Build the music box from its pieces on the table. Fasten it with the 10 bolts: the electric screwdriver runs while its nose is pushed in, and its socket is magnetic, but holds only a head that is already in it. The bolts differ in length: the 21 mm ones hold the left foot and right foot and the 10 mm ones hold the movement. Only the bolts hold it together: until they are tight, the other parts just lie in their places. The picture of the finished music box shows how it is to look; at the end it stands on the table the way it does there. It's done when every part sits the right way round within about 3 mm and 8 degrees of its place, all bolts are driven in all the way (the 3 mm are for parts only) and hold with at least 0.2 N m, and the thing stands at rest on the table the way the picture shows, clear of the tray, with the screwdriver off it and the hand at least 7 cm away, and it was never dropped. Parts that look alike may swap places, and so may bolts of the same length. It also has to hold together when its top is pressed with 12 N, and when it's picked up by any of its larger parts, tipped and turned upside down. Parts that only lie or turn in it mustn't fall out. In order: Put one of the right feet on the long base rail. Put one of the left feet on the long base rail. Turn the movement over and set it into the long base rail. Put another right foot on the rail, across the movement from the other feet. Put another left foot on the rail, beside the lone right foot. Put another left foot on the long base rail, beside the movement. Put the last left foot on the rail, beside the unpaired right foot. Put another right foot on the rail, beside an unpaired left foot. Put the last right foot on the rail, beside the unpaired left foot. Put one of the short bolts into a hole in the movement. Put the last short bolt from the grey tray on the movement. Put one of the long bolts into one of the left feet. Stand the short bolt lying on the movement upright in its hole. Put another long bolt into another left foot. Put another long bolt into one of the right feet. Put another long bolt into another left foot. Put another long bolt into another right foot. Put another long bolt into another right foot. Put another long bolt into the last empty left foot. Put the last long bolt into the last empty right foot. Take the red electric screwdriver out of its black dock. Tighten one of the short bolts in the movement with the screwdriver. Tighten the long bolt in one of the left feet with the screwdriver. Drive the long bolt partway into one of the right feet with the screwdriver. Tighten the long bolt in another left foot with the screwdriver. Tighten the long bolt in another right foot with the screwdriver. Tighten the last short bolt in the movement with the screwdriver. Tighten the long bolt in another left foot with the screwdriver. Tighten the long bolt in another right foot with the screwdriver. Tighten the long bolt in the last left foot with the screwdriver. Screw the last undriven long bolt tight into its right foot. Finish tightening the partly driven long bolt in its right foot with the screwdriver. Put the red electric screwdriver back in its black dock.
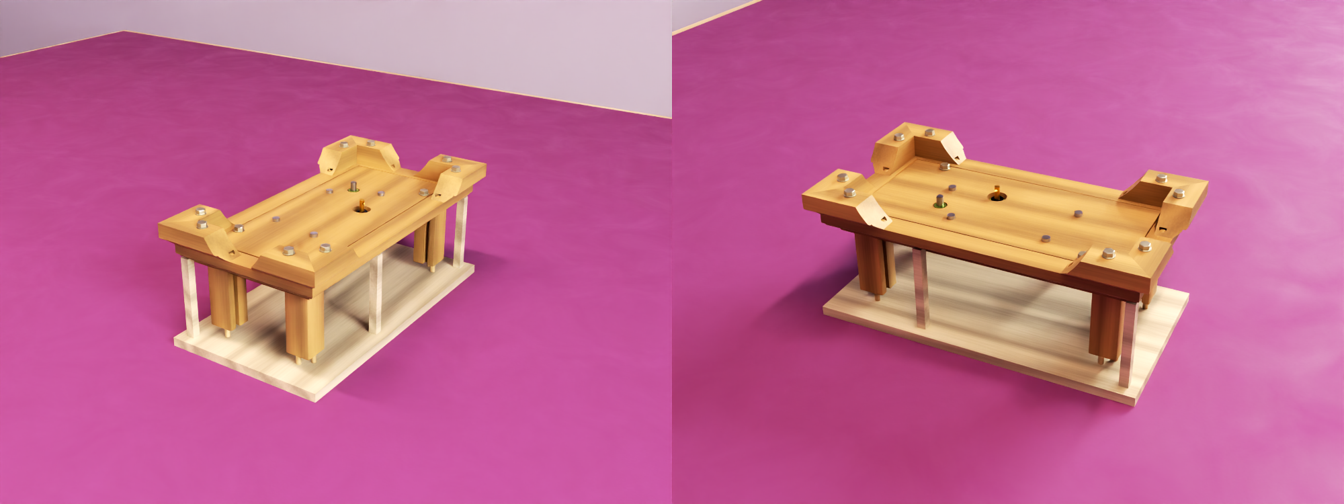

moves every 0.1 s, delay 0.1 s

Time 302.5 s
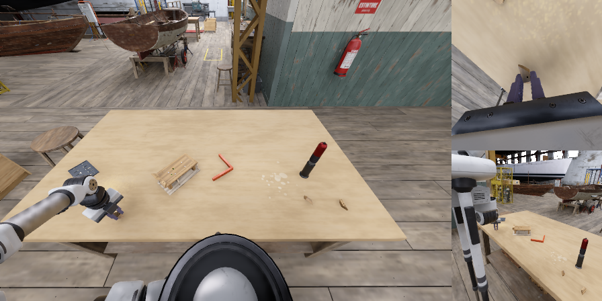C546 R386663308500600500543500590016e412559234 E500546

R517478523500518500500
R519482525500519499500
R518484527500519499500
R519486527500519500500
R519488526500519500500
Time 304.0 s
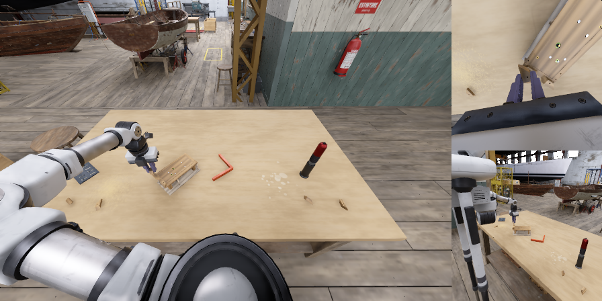C547 R415642351500600500600500509016e415556265 E500546

R521497528500518500500
R521498527501518500500
R520498527501519500500
R520498527500519500500
R519500527500518500500
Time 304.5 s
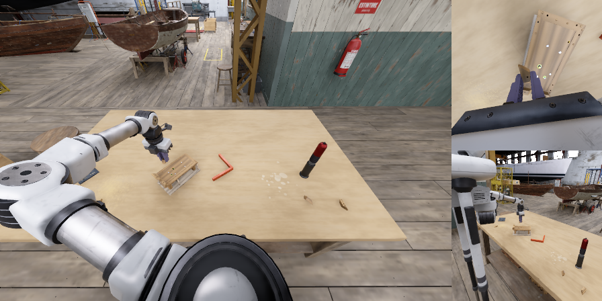C547 R426641366500600500597500474016e419559279 E500546

R518502527500518500500
R517506525500519500500
R516510523501518500500
R512514518501514501500
R508516513500510501500
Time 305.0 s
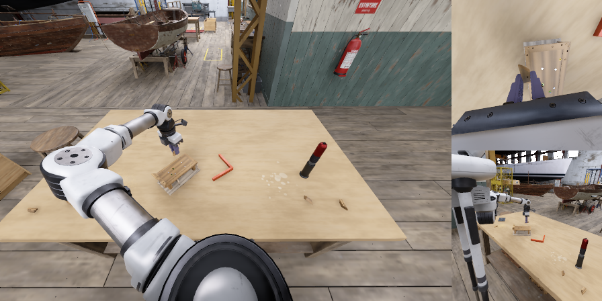C547 R436643380500600500582500443016e425564292 E500546

R504511508500505500500
hold
hold
hold
hold
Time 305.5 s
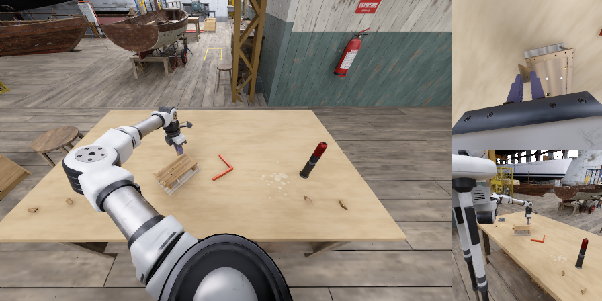C546 R438647384500600500576500436016e427568296 E500546

hold
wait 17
R503502500
R507506501
R507508501
R504508500
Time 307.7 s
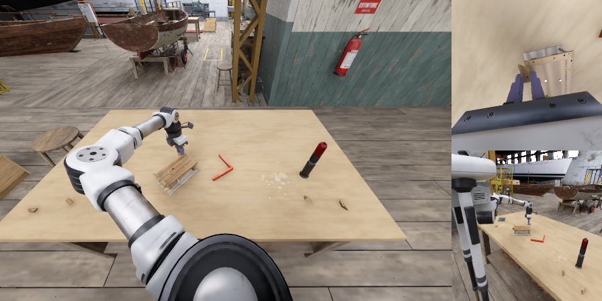C547 R440649384500600500577500436016e428568297 E500546

R501507500
R500506500
R500504500
R500504500
hold
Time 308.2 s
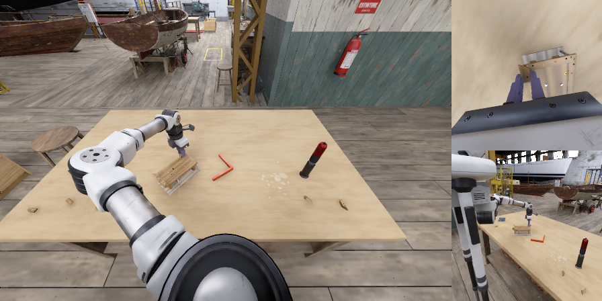C547 R440652384500600500577500436016e428570297 E500546

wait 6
R501501500500500500515
R501501500500500500509
hold
R501497500500500499500
R501491500
R500485500
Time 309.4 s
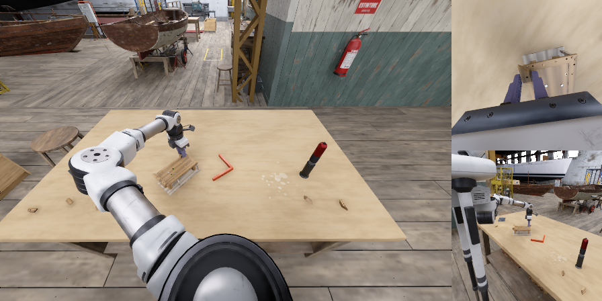C547 R441652384500600500576500435025e428570297 E500546

R500482500
R500487501
hold
R500500500
hold
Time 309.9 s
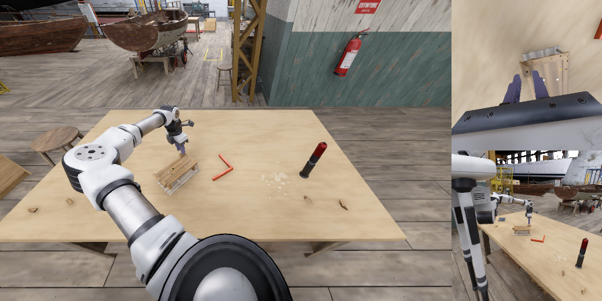C547 R441645384500600500576500436025e428567297 E500546

hold
hold
R500500500
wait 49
R496494498500499500500
R491486494500498500504
R482483486500494500500
R472486478500489500506
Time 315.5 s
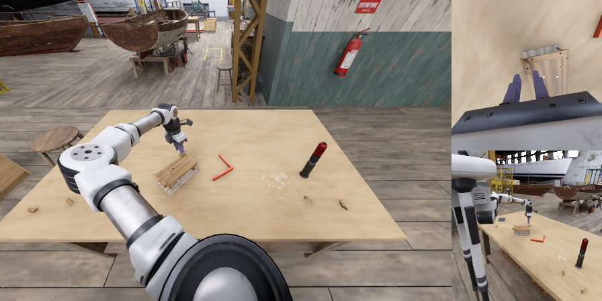C547 R439643383500600500577500437025e427565295 E500546

R463490474500486500500
R459494473500486500506
R458496473500486500500
R458498472500487499500
R459501471499487500500
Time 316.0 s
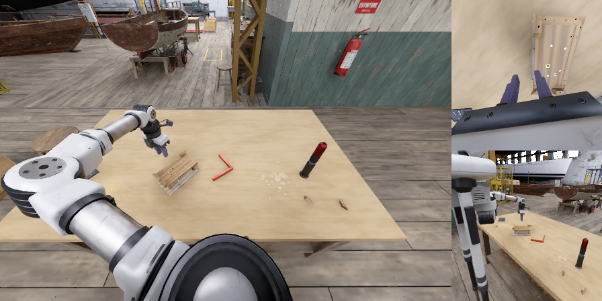C547 R420638370500600501590500456032e419561281 E500546

R460504470499487500500
R461505470500487500500
R460505470500487500500
R459507470500488500500
R458511469500488500500
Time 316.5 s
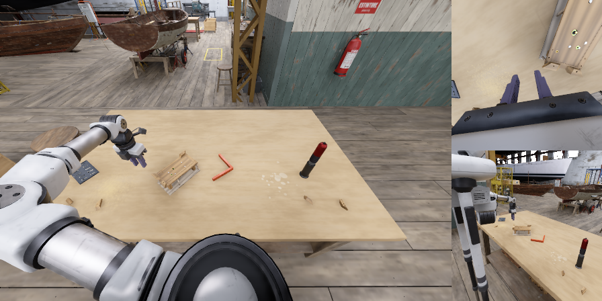C547 R398639354501600500598500479032e414561267 E500546

R458512469500487500500
R459511470500487500500
R460511471500488501500
R460513471500488501500
R461516472500487500500
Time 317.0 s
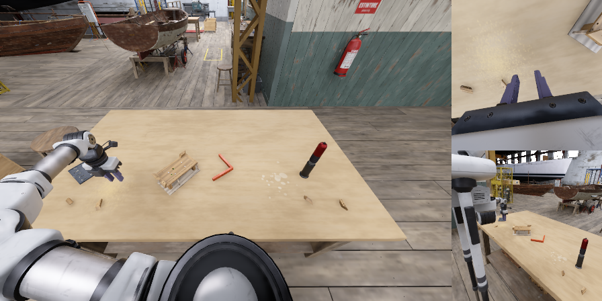C547 R376645338500600501600499502032e411565257 E500546

R462518473500487500500
R465522476500488500500
R468525478500489501500
R477526484499492501500
R487524490499495500500
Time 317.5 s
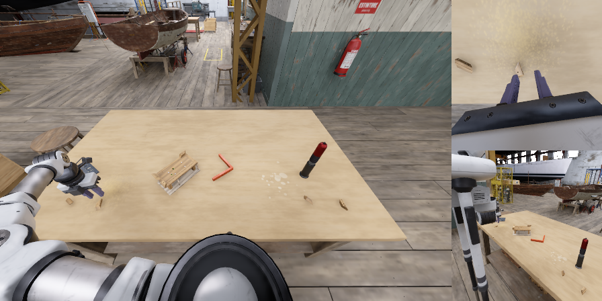C547 R356656324501600501597499525032e410574255 E500546

R494516496
hold
hold
R500500500
hold
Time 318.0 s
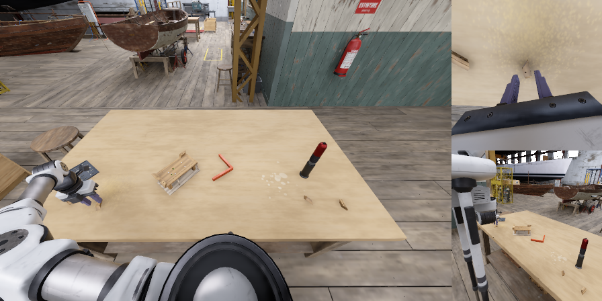C547 R353663321501600500596499529032e410579256 E500546

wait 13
R500503499
R501510498
R502516497
R501517498
R500512500500500500476
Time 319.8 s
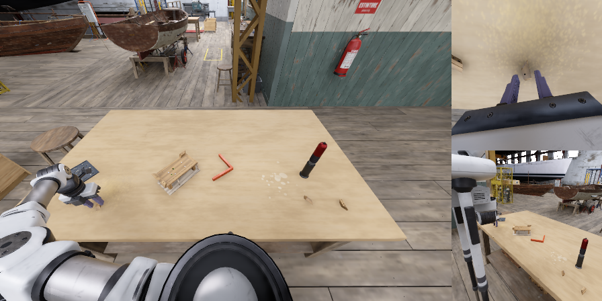C547 R353668320501600500596499529032e410581256 E500546

R501506501
hold
hold
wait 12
R500499500
R502490502
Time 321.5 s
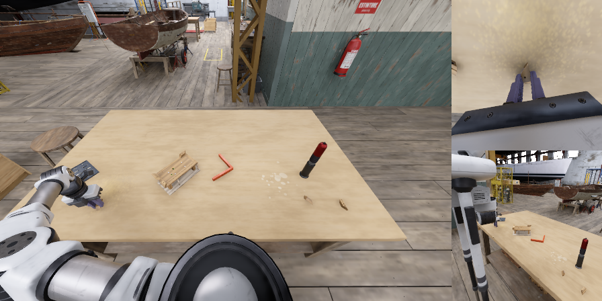C547 R353670320501600500596499529016e410583256 E500546

R507480505500499500500
R517471511500497500500
R527466518500495500500
R534468524500493500500
R538472527500493500500
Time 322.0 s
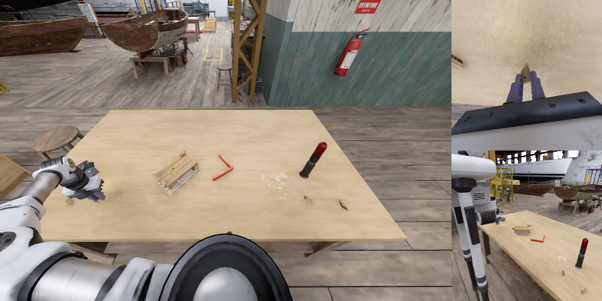C547 R360658325500600500594500533016e410574254 E500546

R541477529500493500500
R543481529500493499500
R543485530500493499500
R542488530500493500500
R544489529500493500500
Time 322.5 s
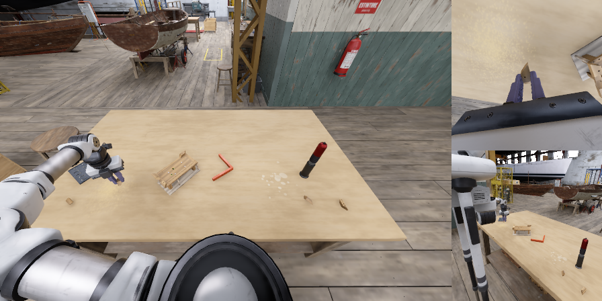C547 R382647340500600500589500546016e412563258 E500546

R545490528500493500500e506493517
R545492528500493500500
R543495528500492500500
R543496531500492499500
R544497534500493499500
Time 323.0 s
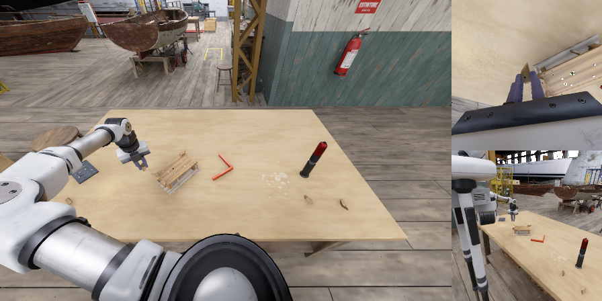C547 R408641357500600500581500559016e417558272 E500546

R544497534500493500500
R544498532501493501500
R543500529501493500500
R544502527500492500500
R544506527500492500500
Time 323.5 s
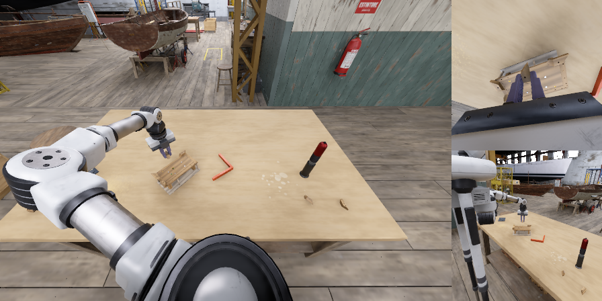C547 R429640373500600500573500568016e423557286 E500546

R542510527501493500500
R531513521501494500500
R519515512
R509510505500499500500
hold
